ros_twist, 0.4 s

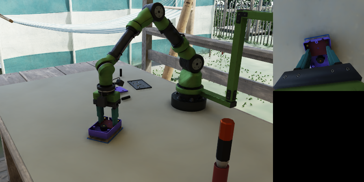R 453 15 45, -3 -1 -100, -55 84 1, 52. Camera 923 905 548, -53 -77 -35, -83 56 1

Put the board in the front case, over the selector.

twist: {linear: {x: 0.000, y: 0.000, z: 0.000}, angular: {x: 0.00, y: 0.00, z: 0.00}}
gripper: {position: 0.067}
